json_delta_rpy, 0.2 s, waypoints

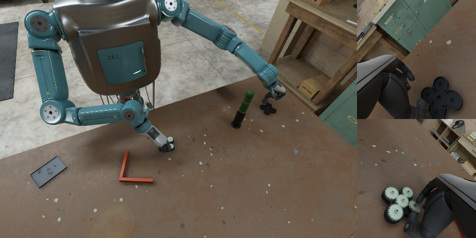R 503 25 17, -3 11 -99, 91 42 2, 12, tips 17 28 106, 18 66 108, 7 43 74. L 502 645 36, 0 0 -100, -10 -100 0, 29, tips 16 -17 107, 16 -77 107, 7 -44 74. Base. Camera 893 -102 744, -54 28 -79, 43 90 3

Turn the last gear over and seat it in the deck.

{"right": {"grip": 0.20, "thumb": {"thumb_x": -0.8, "thumb_y": -4.7, "thumb_z": 0.0}, "index": {"index_x": -0.8, "index_y": 4.6, "index_z": -0.8}, "middle": {"middle_x": -0.1, "middle_y": 0.6, "middle_z": 0.8}}, "left": {"thumb": {"thumb_x": -0.1, "thumb_y": 0.4, "thumb_z": -0.2}, "index": {"index_x": 0.1, "index_y": 0.4, "index_z": 0.0}, "middle": {"middle_x": 0.0, "middle_y": -0.1, "middle_z": -0.6}}, "base": {"forward": 0.0, "left": 0.2, "turn_left": 0.0}}
